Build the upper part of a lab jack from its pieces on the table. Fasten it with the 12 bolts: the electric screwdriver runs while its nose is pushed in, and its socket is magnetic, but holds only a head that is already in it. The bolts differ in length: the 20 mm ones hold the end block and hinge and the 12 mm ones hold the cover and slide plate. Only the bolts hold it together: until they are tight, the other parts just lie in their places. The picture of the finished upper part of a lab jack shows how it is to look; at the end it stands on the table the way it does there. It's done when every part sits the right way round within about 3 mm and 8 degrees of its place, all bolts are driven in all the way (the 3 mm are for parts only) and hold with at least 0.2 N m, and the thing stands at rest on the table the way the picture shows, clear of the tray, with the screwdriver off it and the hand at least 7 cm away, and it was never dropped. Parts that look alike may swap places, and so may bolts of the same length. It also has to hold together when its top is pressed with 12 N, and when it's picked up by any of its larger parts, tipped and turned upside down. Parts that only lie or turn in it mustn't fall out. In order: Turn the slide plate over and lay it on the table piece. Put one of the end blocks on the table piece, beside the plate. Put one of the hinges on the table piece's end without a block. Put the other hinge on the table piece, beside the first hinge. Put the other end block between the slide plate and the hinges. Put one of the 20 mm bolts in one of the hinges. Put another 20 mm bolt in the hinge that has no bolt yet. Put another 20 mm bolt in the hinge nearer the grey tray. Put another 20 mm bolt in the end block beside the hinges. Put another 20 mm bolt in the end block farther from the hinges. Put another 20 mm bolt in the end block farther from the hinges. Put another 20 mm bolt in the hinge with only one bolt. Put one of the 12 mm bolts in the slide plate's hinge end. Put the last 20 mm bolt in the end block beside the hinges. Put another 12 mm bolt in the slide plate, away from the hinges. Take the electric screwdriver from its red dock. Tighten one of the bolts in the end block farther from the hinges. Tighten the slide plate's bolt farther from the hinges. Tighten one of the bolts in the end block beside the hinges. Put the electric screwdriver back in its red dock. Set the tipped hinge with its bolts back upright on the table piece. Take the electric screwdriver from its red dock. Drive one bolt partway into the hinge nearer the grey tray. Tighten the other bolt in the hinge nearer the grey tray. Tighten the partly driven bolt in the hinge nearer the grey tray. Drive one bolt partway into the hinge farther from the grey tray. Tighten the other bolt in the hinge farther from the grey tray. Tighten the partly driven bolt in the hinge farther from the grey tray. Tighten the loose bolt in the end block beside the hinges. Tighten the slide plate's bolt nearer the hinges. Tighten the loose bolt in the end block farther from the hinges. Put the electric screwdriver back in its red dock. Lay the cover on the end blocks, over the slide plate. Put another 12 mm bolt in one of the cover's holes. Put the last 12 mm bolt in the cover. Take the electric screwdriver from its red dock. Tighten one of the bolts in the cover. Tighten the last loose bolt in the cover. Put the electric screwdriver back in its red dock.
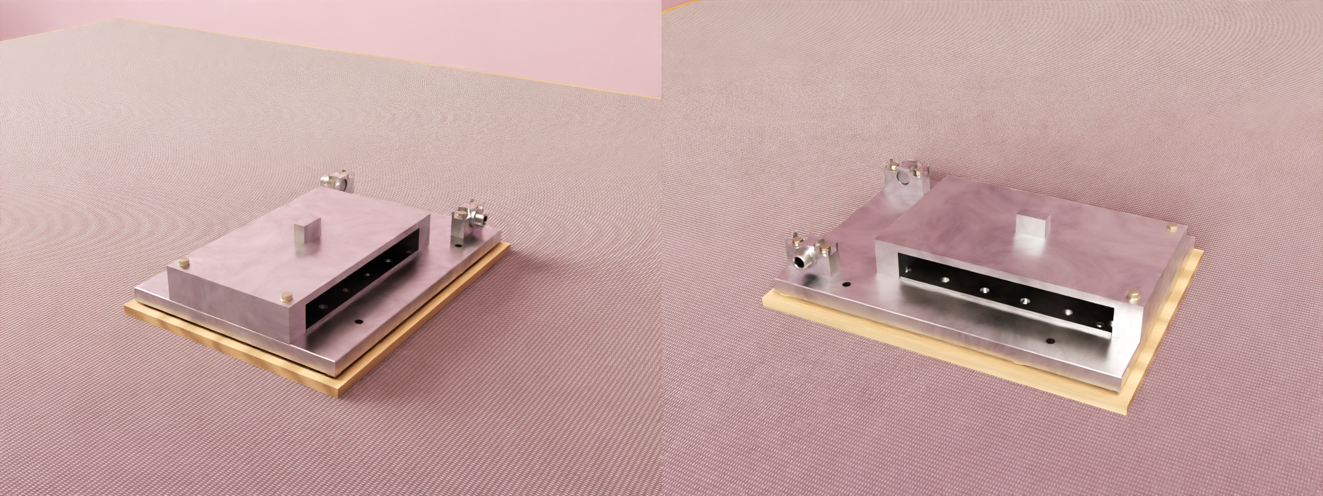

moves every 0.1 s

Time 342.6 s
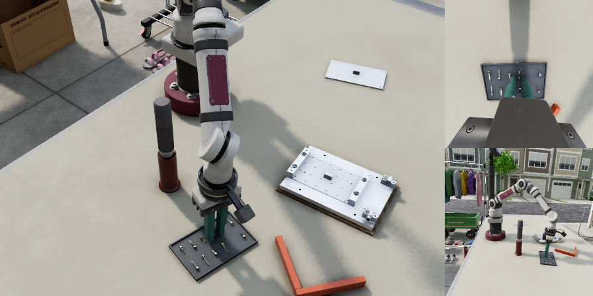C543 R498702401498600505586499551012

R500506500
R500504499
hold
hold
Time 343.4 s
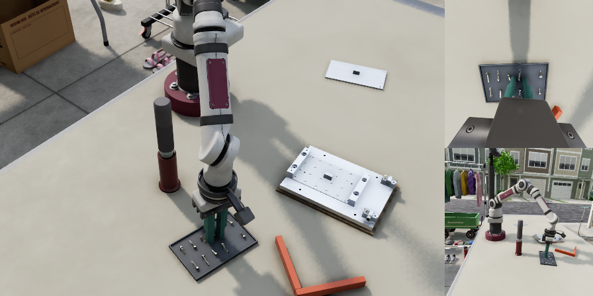C543 R498703402498600504586500550012

hold
hold
hold
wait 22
R500498500
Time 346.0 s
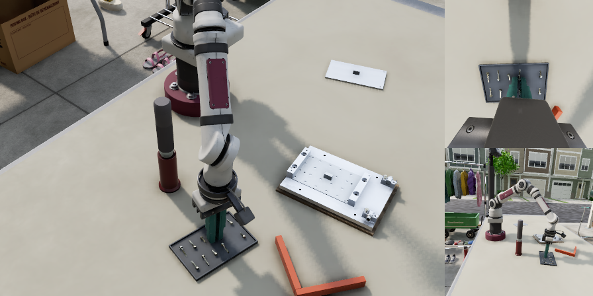C543 R498703402498600504586500550006

R500492499
R501483499500499500500
R503472500500498498500
R510466502498496495500
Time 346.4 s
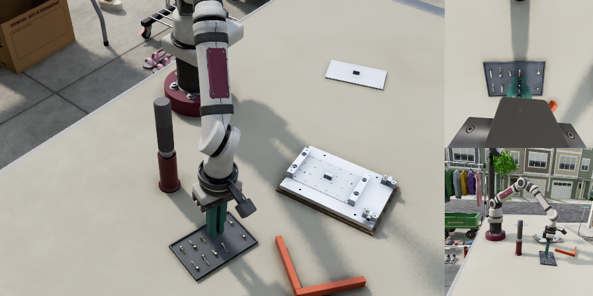C543 R498696401499600504586499552006

R525467504495492487500
R537472504493487481500
R544479505491484477500
R546484506490483476500
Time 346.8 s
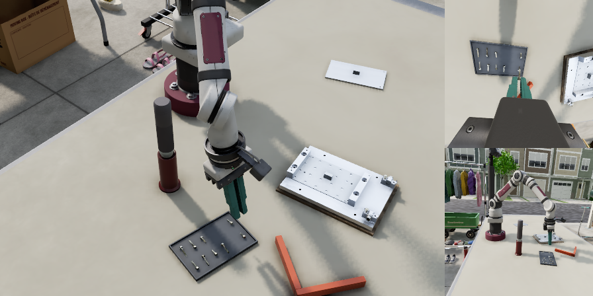C543 R509685403517598497577489563006

R546487505490484476500
R546489505491484475500
R547491506490483475500
R547493506489483475500
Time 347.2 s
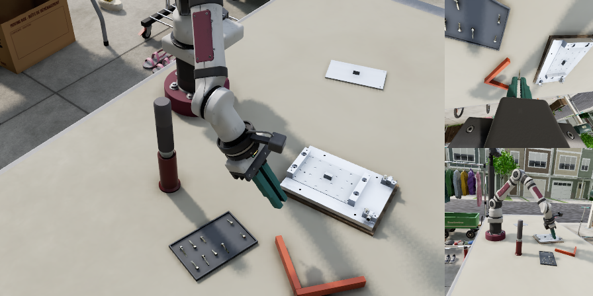C543 R531679406554584492550476583006

R547495506490484475500
R547498507490484475500
R546500507489484475500
R545501507489484475500
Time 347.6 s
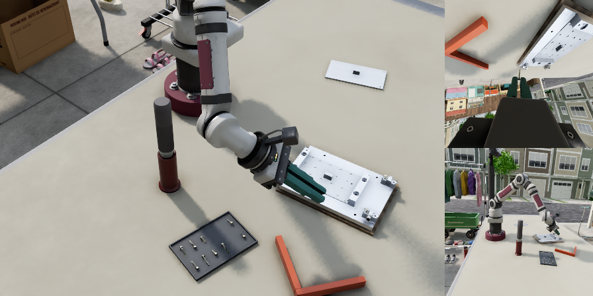C543 R551678409580560497520477595006

R546504506490483475500
R547507505490484475500
R547509505489484475500
R542511505490486478500
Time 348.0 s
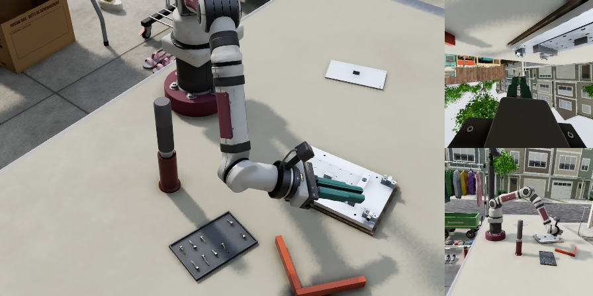C543 R570680411595529512490490599006

R529516505493490484500
R516519503496495490500
R507517501
R502513500
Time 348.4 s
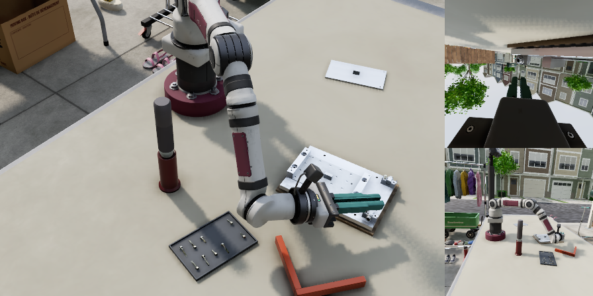C543 R579686413597515521479499598006

hold
hold
hold
hold
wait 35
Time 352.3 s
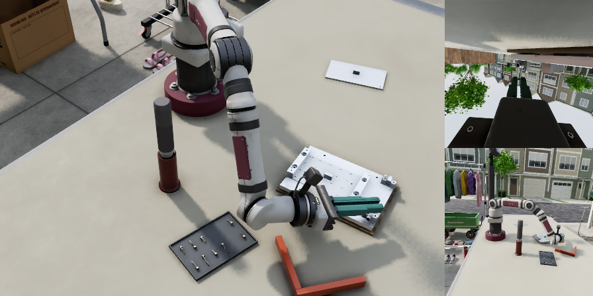C543 R579688413597515520480499598006

R500501499
R500503498
R500504499
R499503499
